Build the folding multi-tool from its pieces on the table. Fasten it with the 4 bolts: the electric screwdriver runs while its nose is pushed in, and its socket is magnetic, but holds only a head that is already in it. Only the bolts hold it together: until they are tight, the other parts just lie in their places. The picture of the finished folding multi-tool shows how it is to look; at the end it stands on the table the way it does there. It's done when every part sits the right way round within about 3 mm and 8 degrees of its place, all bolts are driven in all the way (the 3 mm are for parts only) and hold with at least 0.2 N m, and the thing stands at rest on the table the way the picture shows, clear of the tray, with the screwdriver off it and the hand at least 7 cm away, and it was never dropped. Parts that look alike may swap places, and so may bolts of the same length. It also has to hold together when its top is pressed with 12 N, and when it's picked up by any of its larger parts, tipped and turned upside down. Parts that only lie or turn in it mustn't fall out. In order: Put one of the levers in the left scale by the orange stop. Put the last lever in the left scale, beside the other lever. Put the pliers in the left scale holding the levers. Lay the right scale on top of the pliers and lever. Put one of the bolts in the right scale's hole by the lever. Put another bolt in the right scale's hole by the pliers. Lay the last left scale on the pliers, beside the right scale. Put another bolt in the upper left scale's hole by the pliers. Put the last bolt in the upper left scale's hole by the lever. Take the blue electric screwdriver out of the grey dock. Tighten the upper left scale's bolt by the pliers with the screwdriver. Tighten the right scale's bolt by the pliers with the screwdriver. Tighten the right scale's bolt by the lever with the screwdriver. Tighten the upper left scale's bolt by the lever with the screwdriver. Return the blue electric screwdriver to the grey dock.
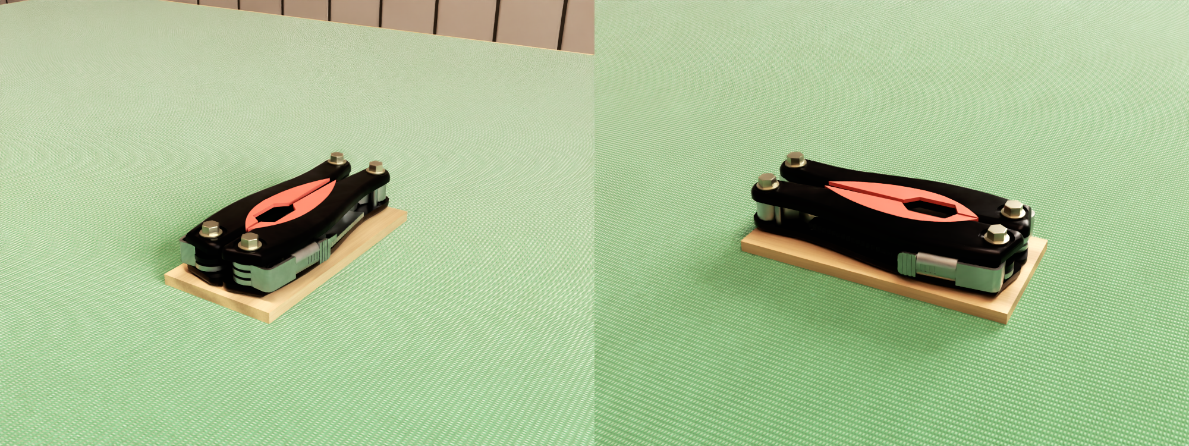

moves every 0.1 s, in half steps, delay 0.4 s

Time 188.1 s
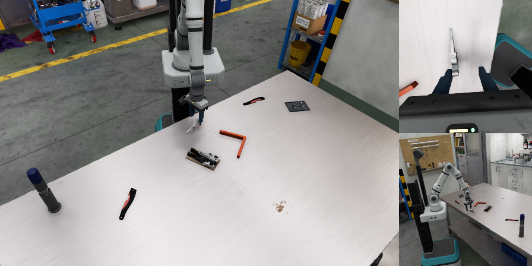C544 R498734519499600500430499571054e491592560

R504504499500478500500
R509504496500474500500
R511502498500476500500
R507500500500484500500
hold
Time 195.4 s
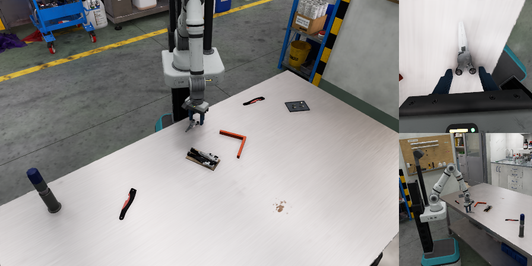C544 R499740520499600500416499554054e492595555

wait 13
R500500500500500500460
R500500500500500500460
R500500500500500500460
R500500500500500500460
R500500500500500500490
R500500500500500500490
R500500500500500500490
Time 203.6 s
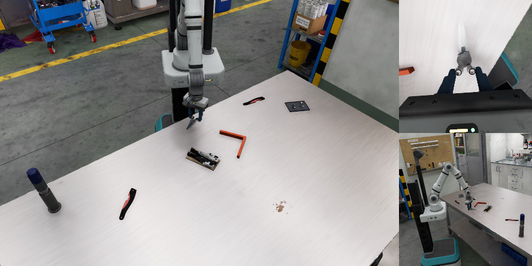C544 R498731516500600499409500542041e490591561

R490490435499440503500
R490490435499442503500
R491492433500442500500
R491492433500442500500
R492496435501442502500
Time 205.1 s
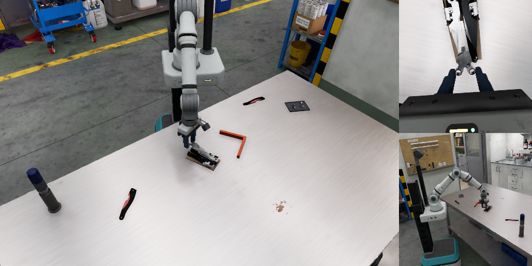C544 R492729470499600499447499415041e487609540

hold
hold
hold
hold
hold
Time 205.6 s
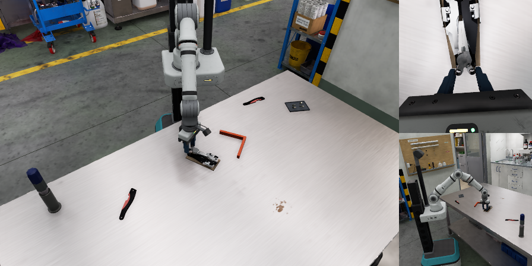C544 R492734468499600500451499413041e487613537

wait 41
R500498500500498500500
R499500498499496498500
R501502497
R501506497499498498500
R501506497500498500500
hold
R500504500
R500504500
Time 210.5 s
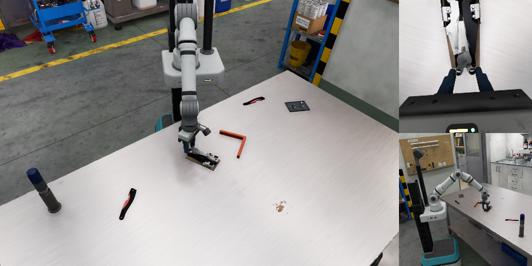C544 R492734468500600499452499412041e487613537

R502508499
R500510500
R500500500
hold
hold
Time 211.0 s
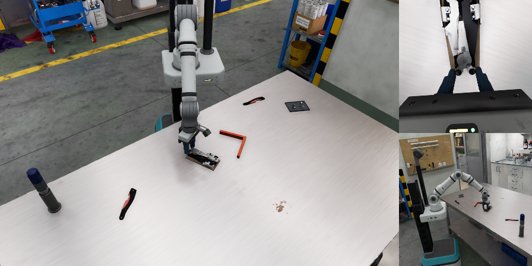C544 R492735467500600499453499412041e487614537

hold
hold
hold
hold
hold
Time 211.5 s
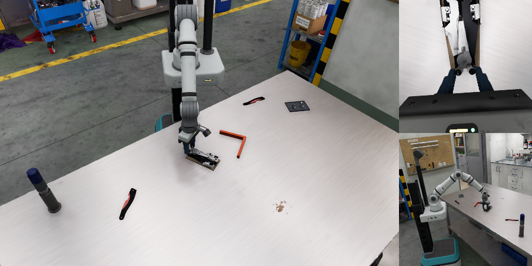C544 R492735467500600499453499412041e487614537

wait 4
R502500499
R501502497499500498500
hold
R501500497496500498500
R501500497498500497500
R501500497501498497500
R501500497503498498500
R499500498504500499500
R500500500504500502500
R499500498501500504500
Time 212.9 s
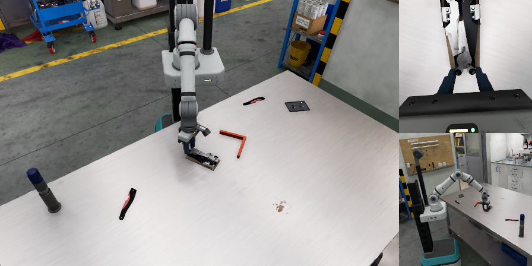C544 R492735467502600499453500412041e487613537

R500500500498500504500
R499500498495500503500
hold
R499500498496502501500
R499500498495502496500
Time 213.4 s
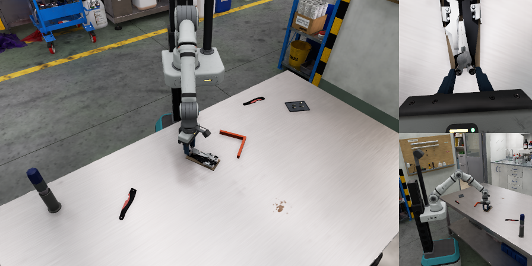C544 R492735467500600501453501411041e487615536

R499502498498500497500
hold
R500502500503500501500
hold
R500504500
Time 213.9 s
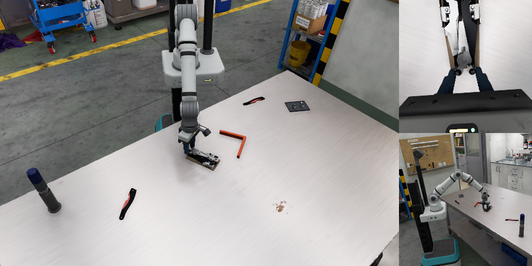C544 R492735467501600498453498412041e487613537

R500508500
R500510500
R500500500
hold
hold
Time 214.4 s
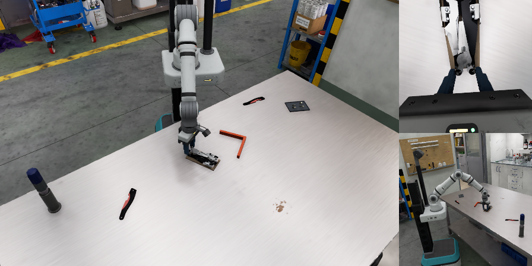C544 R492735467501600499453500412041e487614537

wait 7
R500498500502498499500
R500498500504498495500
R500500500
hold
R502500499498500497500
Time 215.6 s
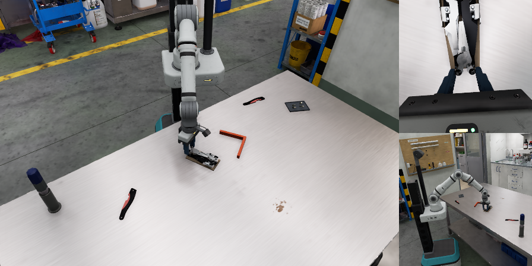C544 R492735467500600499453500412041e487614537

hold
R502500499499500496500
R502500499503500498500
R500500500504500499500
R498500501505500504500
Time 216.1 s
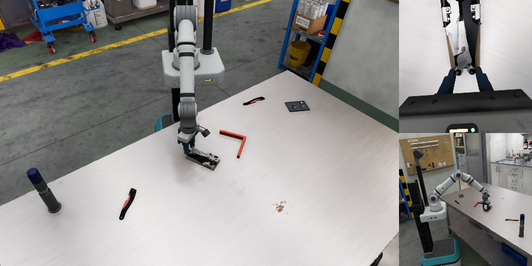C544 R492735467503600501454502411041e486614536

R498500501502500506500
R498500501499500506500
R500500500496500505500
R500498500495500503500
R500498500494500499500
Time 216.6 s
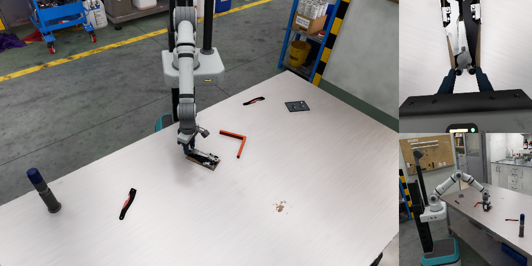C544 R492735467504600503454505412041e486615535

R502498499495500496500
R502498499497500495500
R502498499498500494500
R500498500502500496500
R498498501506500501500
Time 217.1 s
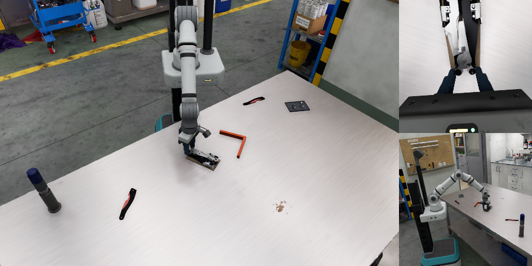C544 R492735467501600501453501411041e487614536

hold
R501502502501500502500
R501504502498500501500
R501506502
R500508500497500502500
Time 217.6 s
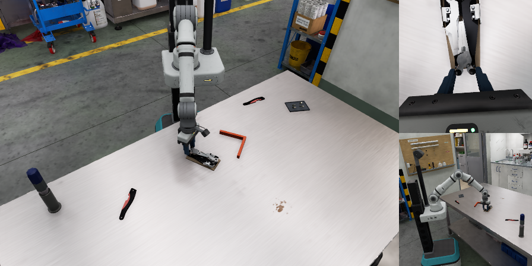C544 R492735467504600500454502411041e486614536

R500508500
R500506500497500502500
R500506500
hold
R500502500
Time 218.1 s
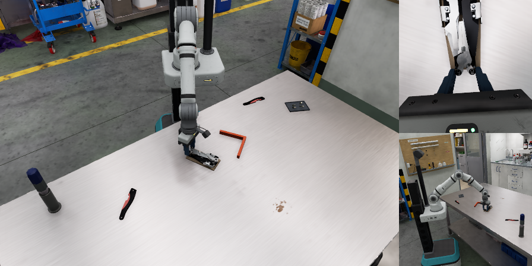C544 R492736467502600501453501412041e487615536

hold
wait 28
R498502501501500502514
R498502501501500502507
hold
hold
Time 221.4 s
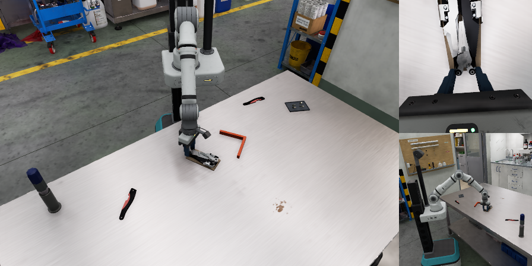C544 R492738467501600499453500412041e487615535

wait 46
R500498500
R502492499
R503484501
R505474504
R509466510500500500488
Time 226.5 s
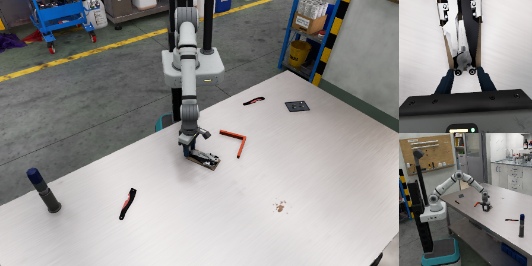C544 R492738467500600500453500412048e487616535

R521458520500498500500
R534454533500494500500
R549454551502490499500
R560460568503486501500
R566468576503484501500
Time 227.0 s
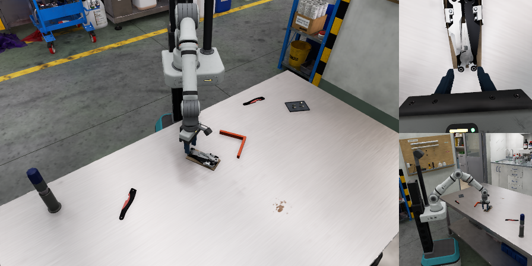C544 R494732468500600500453500412048e488613537

R571474580503484501500
R572478582503482501500
R573480583503482501500
R570484586503480501500
R571488587502478499500
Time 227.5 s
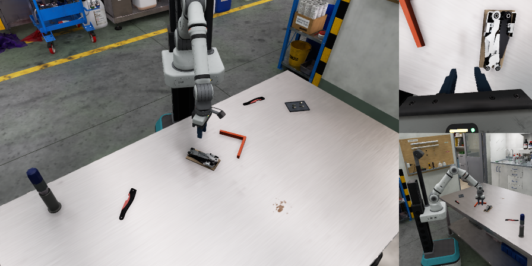C544 R507722483500600501463500407036e493601549

R574490588502478499500
R577490588502478499500
R577494585502476499500
R574498585500474500500
R573500586500472500500
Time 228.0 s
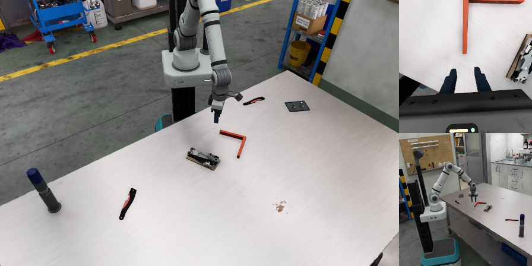C544 R523719502499600502478501403036e502593562

R574502588500472500500
R577504588501472497500
R577506588501472497500
R574506585501472497500
R573508583500472500500
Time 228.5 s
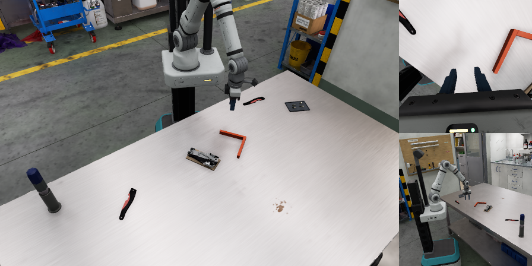C544 R544718527498600501502501400036e510588574

R575508582499472498500
R577508581501470497500
R575516582501472497500
R571526577502474499500
R561536565502480499500
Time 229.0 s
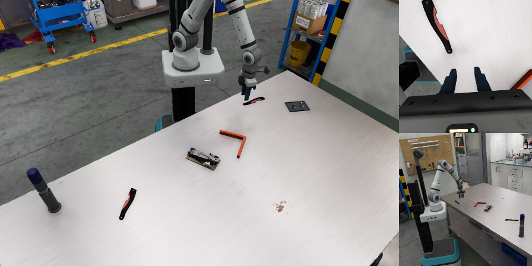C544 R561719546499600500523501403036e518587584

R548540550501484497500
R531540532501490497500
R519534521500494500500
R508526509500498500500
R504518502
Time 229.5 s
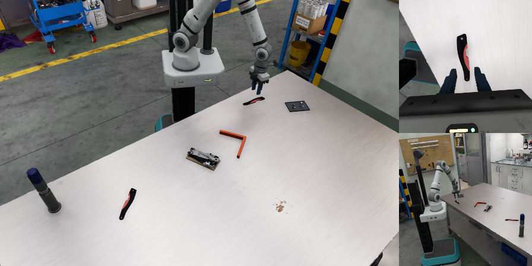C544 R578724566499600500545500411036e530590591

hold
hold
hold
hold
hold
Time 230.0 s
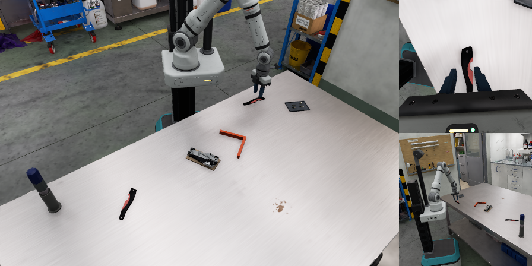C544 R583732571500600500549500413036e537595591

hold
R500500500
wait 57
R500504500
R500512500
R499522498
R499530498500502500500
R499532498
R499528498
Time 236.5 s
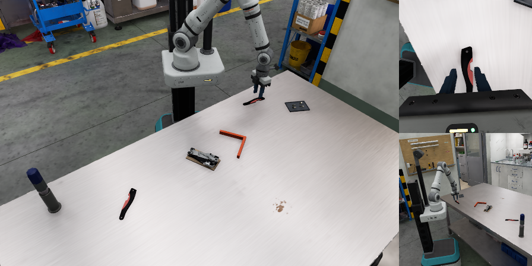C544 R583732571500600500549500413036e537595591

R499520498
R497512499
hold
hold
hold
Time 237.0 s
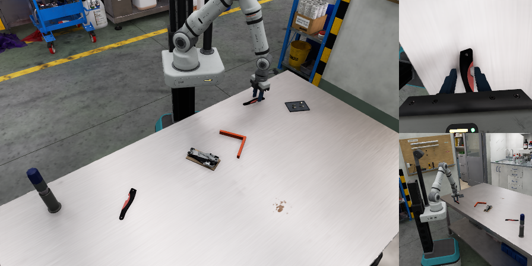C544 R583740570500600500549500413036e542599589

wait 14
R500500500500500500464
hold
hold
hold
hold
hold
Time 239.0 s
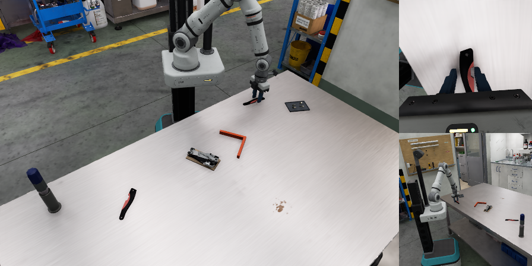C544 R583741570500600500549500413031e543600588

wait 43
R500496500
R500490500
R498482497
R496472491500504500500
R487460477500508500500
R476452461501512502500
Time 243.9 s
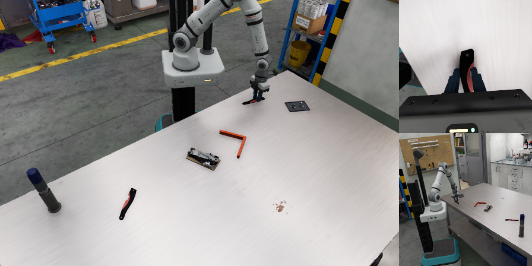C544 R583740570500600500549500413023e542600589

R464452443501518502500
R454458425501524502500
R446466413500528500500
R444468407501530502500
R443474406499530503500
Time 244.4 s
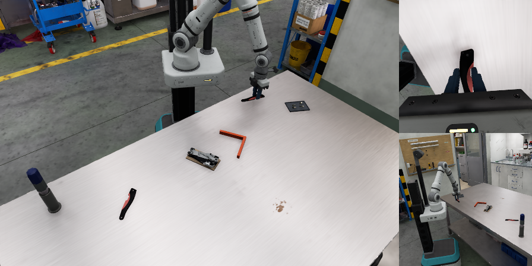C544 R579732565500600500543500410023e536595588

R441476402499530503500
R439482399499530503500
R439486399501530502500
R438492402500528500500
R438492404498528501500
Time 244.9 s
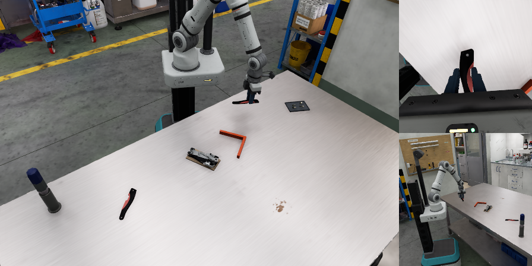C544 R566724542499600501520501402023e524591580

R436490406498528501500
R439492406499526503500
R438494404500524500500
R436496401498524501500
R434496399498524501500
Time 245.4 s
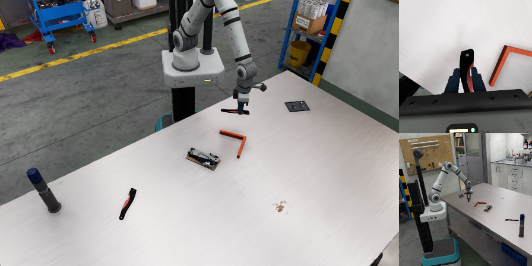C544 R552721520499600502497502400023e516593569

R436498401498522501500
R437504403497520499500
R438512404497520499500
R439518406497520499500
R442522407497518499500
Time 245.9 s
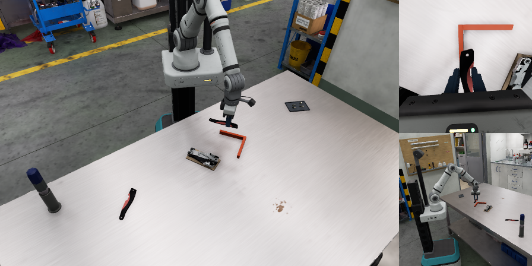C544 R535719493499600502473502404023e508598557

R448524417497514499500
R459530431497512499500
R470534452498510501500
R481536472498506501500
R491532487
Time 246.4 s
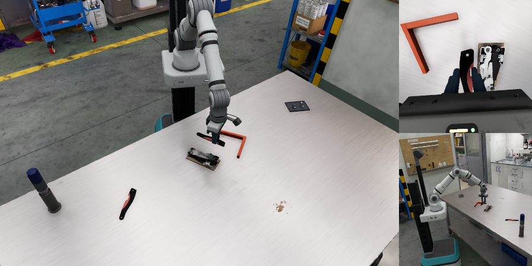C544 R520723469500600501457501410023e501609543

R498522497
R500512500
R499506503
hold
hold
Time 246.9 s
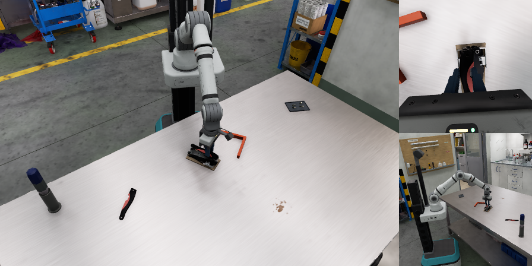C544 R514731459500600500452500412023e498619534

R500498500
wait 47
R500500500
R501504502497496499500
R501506502497492499500
R501508504497490499500
R501506502
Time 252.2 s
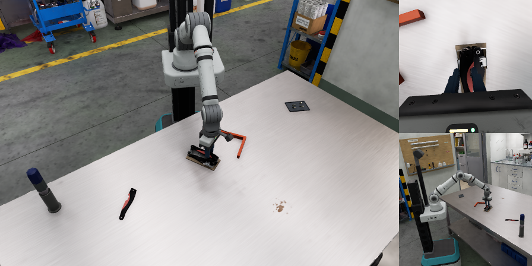C544 R514733460500600500452500412023e498620534

R500506500
hold
R500504500
R500504500
hold
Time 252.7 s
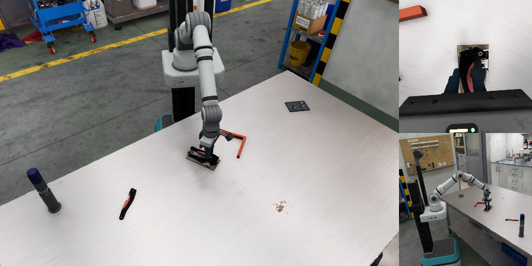C544 R514734460500600498457499410023e499620534

R498506501
hold
R500500500500500500500
hold
hold
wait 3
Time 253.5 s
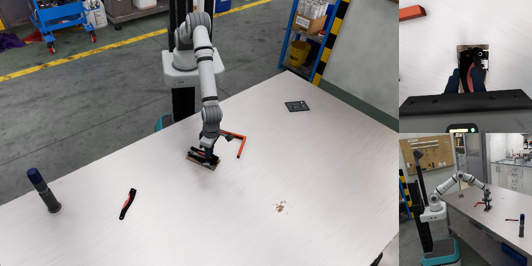C544 R514735460500600498457498410023e499620534

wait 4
R501500502
R501502502499498498500
R501502502499496498500
R499502503502494499500
hold
R497502502500498500500
R498502501500504500500
R498502501500508500500
R500502500500508500500
